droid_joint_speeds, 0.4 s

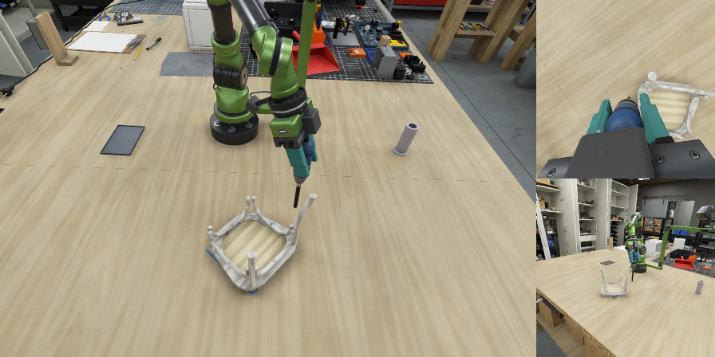R joints 15 14 39 97 -11 66 -65, 406 194 241, 15 34 -93, 91 -41 0, 39. Camera 835 110 656, -68 1 -73, -2 100 3

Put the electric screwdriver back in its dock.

[-0.26, -0.15, 0.21, 0.08, 0.03, 0.05, 0.03, 0.69]
